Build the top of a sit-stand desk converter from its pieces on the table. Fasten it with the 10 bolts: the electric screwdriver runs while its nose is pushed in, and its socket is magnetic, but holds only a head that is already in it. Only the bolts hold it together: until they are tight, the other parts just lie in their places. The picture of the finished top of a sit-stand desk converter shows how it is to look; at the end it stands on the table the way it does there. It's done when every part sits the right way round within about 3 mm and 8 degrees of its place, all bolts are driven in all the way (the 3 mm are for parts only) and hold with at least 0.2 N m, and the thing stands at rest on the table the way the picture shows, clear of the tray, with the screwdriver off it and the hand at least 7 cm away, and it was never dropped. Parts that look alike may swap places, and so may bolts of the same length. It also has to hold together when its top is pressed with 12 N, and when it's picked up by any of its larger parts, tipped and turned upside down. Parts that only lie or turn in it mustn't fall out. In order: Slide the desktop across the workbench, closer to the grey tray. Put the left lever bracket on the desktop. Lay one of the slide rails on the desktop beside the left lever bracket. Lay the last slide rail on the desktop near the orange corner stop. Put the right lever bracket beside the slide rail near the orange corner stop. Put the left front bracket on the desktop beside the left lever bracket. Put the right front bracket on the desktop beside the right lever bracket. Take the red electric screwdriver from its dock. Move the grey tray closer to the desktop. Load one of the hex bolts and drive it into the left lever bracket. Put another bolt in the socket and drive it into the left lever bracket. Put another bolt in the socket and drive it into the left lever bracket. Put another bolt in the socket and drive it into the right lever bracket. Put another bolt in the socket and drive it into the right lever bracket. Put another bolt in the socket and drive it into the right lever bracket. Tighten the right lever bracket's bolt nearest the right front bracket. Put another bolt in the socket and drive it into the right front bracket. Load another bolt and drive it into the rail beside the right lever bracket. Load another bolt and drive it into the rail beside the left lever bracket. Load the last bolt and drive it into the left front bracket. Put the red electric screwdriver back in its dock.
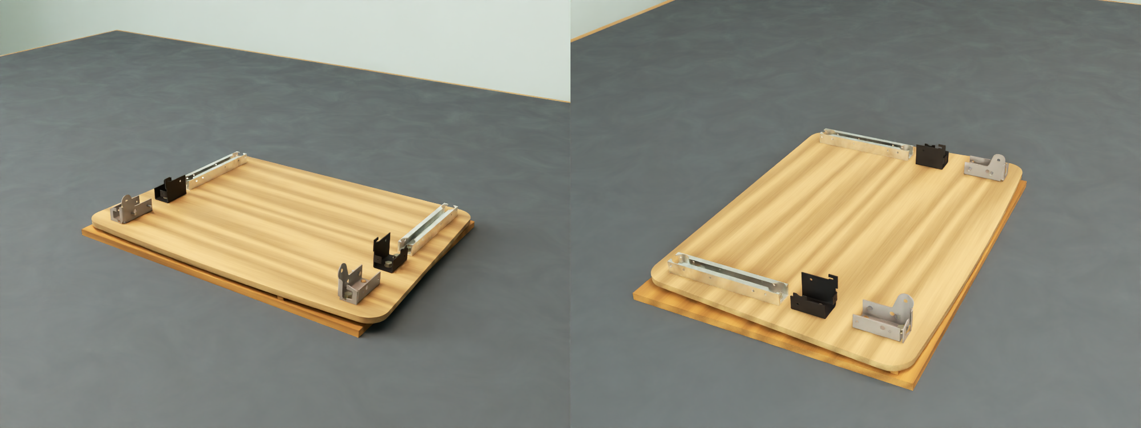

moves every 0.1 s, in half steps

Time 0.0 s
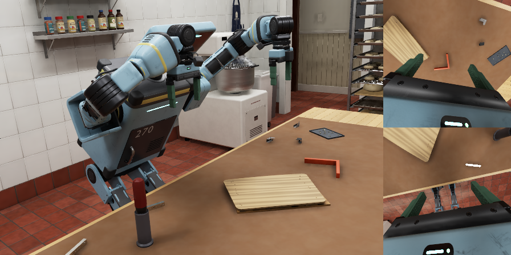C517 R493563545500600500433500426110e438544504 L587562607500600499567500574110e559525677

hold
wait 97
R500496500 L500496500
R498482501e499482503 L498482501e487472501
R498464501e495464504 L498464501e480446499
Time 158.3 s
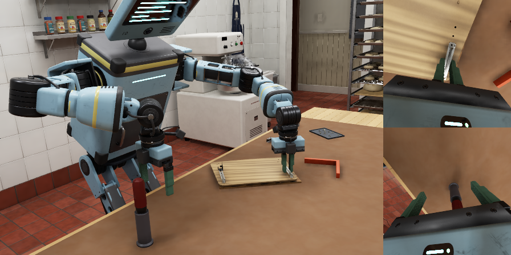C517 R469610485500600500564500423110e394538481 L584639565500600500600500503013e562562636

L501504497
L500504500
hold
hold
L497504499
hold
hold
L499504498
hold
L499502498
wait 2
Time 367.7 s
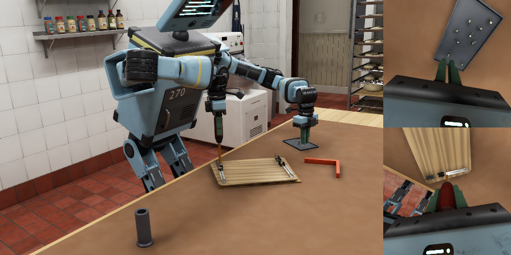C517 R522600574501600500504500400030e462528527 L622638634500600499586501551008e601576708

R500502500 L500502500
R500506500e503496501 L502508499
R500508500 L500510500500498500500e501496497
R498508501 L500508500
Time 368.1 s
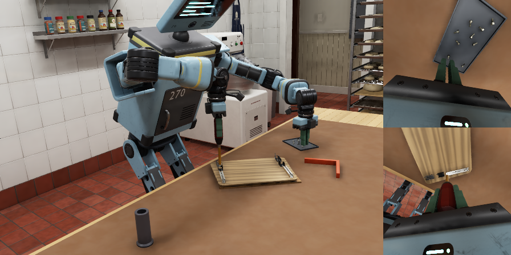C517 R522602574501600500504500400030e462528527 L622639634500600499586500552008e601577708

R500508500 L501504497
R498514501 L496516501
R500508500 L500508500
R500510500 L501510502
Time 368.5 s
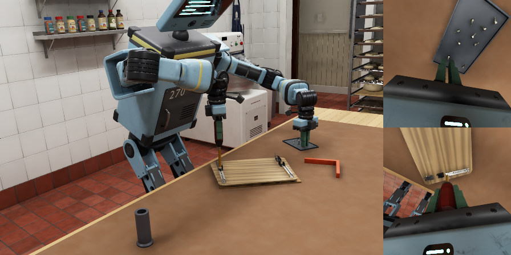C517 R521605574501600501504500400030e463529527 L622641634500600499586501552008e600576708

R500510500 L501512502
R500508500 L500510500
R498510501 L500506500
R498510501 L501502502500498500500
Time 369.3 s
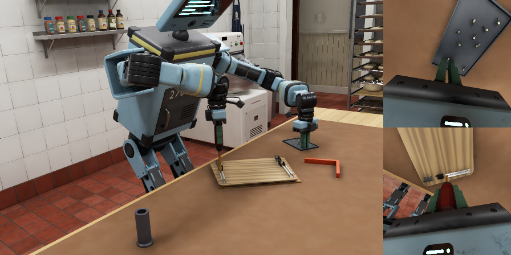C517 R521609573501600500504500400030e463531527 L622643634500600499585501552008e600577708

hold
hold
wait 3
L500500500500500500503
L500500500500500500503
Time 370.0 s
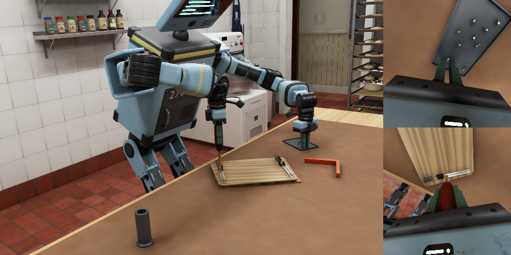C517 R521609573501600500504500400030e463531526 L622643634500600499585501552011e600577708

L500500500500500500496
hold
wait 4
L499502503
hold
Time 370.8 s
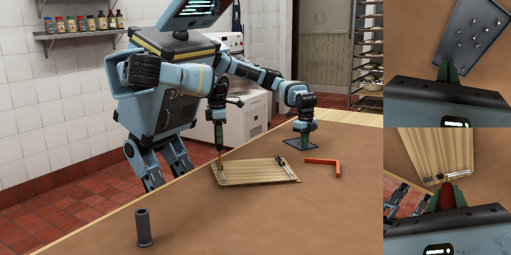C517 R521609573501600500504500400030e463531526 L622643634500600499585501552004e600577708

L496502506
L497502508
L498504505500500500495
hold
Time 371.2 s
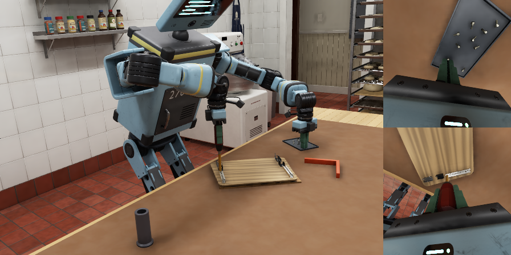C517 R521609573501600500504500400030e463531526 L621643635500600499585500552003e600577709

hold
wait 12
R501500502
R503500503
hold
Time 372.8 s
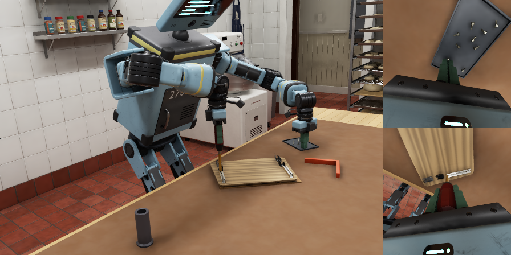C517 R522609574501600500504500400030e464531527 L621643635500600499585500552002e600577709

R502500499
R499500498 L498504501
hold
hold
R498498501
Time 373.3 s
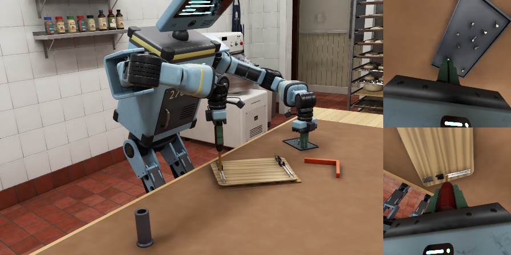C517 R522609573501600500504500400030e464532527 L621643635500600499585500552002e600577709

hold
R499498503
R500500504
R501500504501500502500
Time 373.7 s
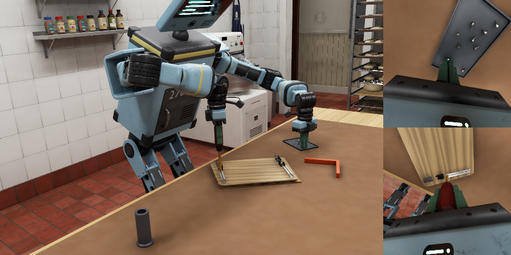C517 R521609574501600500504500400030e464532527 L621643635500600499585500552002e600577709

R503500501
hold
hold
R498498501
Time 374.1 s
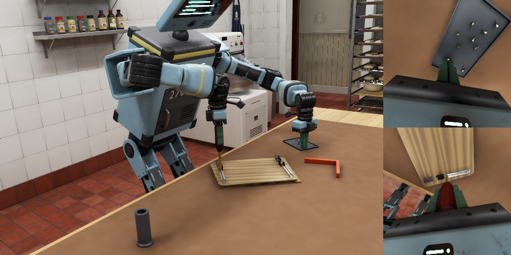C517 R522609574500600500504500400030e464532527 L621643635500600499585500552002e600577709

R497500499
hold
R500502500
hold
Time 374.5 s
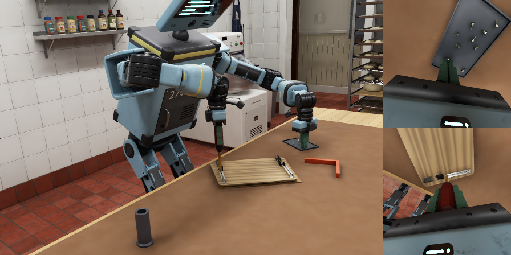C517 R521610574501600501504501400030e464532526 L621643635500600499585500552002e600577709

R500500500
hold
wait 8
L498500501
L498494501
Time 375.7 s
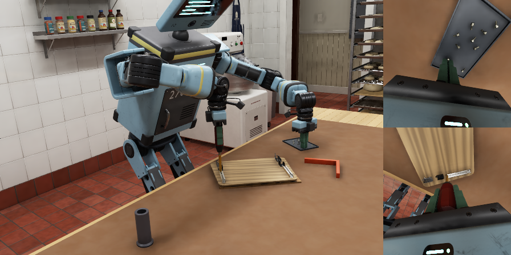C517 R522610574501600501504501400030e464532526 L621643636500600499585500552002e600577709

R498502501 L497482499
R499504503 L496470495499496503500
R501506502 L482468488500488506500
R500508500 L465468477499478509500
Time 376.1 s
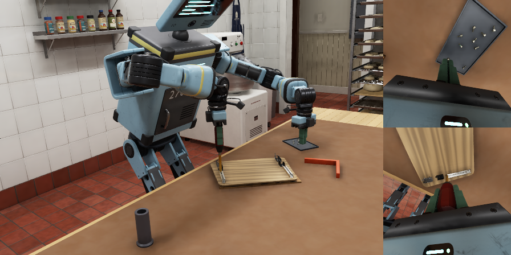C517 R522610574500600500504500400030e464532527 L618637634497600499582503558002e601576709

R500510500 L445474463498466516500
L429482454497456520500
R498508501 L420488447499450524500
L416492442502448527500e492520462
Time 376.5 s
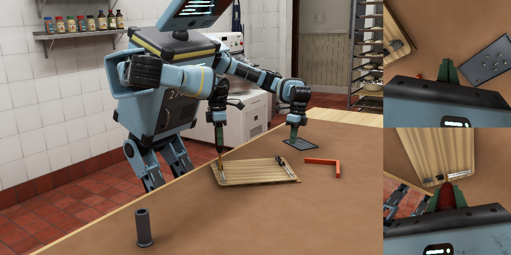C517 R522611574501600500504500400030e464533527 L602633623482598494556515582002e600579703

L415494441504448528500
R498508501 L415490441506448528500
L416490442508448527500
L417490440509450529500
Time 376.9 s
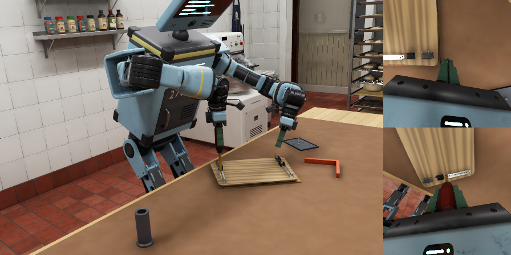C517 R522611574501600500504500400030e464533527 L584631610465593489516518597002e597585694

R498508501 L418490442511452530500
L418486444514452531500
L427490449515456528500e480520465
L437502458514464525500
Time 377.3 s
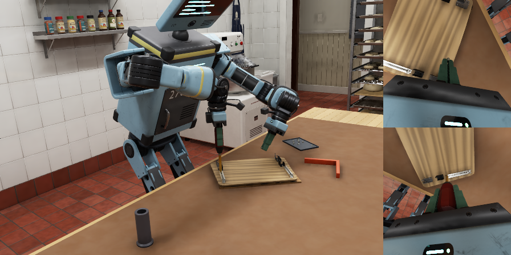C517 R522611574501600500504500400030e464533527 L568629599451586484482508598002e592590685

R498508501 L454514469509474518500
L471528481506484510500
L486536491
L495538498501498502500
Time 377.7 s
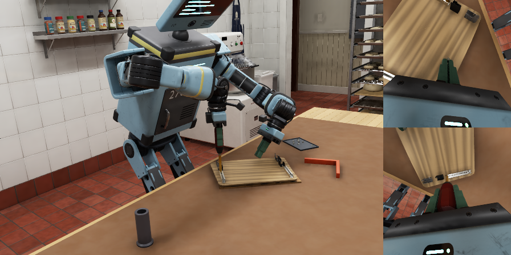C517 R522611574501600500504500400030e464533526 L561635594446582482469501595002e588595681

R497508499 L500532500
L503524501
L502516499499500498500
L502512499
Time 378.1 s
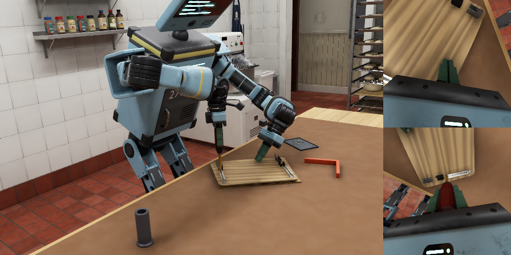C517 R521611574501600500504500400030e464533526 L561639595445582481469501595002e586596682

L502514499
R500508500
hold
hold
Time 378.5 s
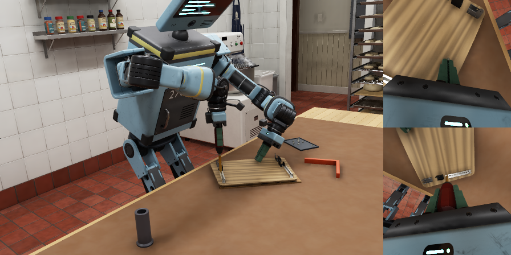C517 R522611574501600500504500400030e464533526 L561639595445581481469501595002e586596682

R498508501
R498510501
hold
hold
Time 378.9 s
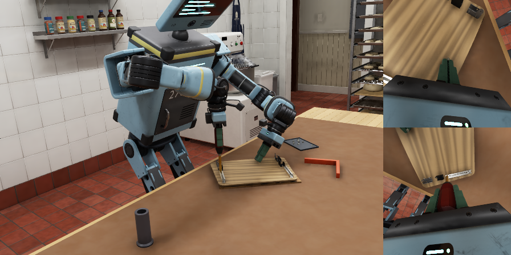C517 R521611574501600500504500400030e464533526 L561639595445582481469501595002e586596682

hold
hold
hold
hold
